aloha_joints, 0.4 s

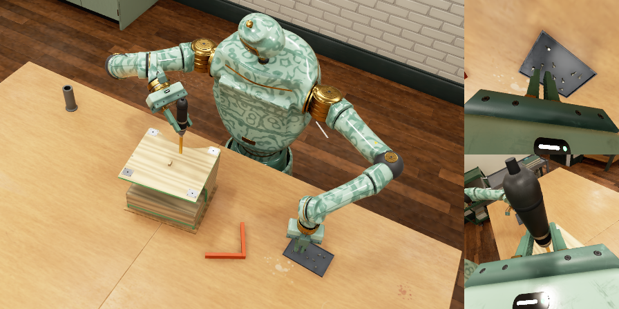R joints 106 46 -53 109 -99 75 -19, 545 -77 385, 36 80 -48, 91 -41 0, 31. L joints 108 64 -102 102 -121 94 -154, 533 362 35, 4 1 -100, -28 96 0, 10. Torso joints 179. Camera 1436 442 1442, -61 -24 -75, -45 89 8
[1.889, 1.124, -1.775, 1.784, -2.120, 1.639, -2.684, 0.09, 1.857, 0.797, -0.919, 1.906, -1.730, 1.309, -0.332, 0.29, 0.179]

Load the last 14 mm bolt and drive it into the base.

[1.888, 1.124, -1.775, 1.785, -2.120, 1.638, -2.683, 0.09, 1.907, 0.626, -0.930, 1.840, -1.694, 1.317, -0.361, 0.20, 0.179]
